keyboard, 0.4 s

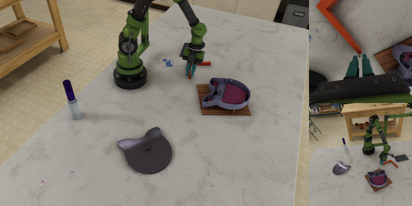R 189 769 991, -9 97 -22, 92 0 -39, 15. Camera 811, 1 70 71, 100 -1 0

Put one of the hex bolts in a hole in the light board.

> f1 x8
